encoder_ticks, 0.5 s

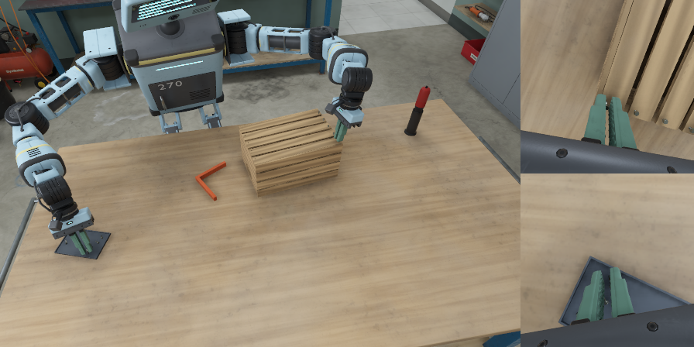R joints 103 60 -86 81 76 -51 15, 642 -424 26, 46 8 -89, 17 -99 0, 10. L joints 128 56 -92 68 100 -93 -73, 587 449 185, 2 -14 -99, -100 -9 0, 6. Torso joints 362. Base. Camera 1342 -27 931, -66 17 -73, 30 95 -4
3217,2728,1075,2970,2912,1469,2218,10,3502,2690,1002,2824,3190,992,1223,6,362,0,0,2048

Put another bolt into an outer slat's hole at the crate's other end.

3209,2716,1074,2954,2903,1477,2231,10,3498,2692,1002,2826,3190,995,1223,0,362,0,0,2048
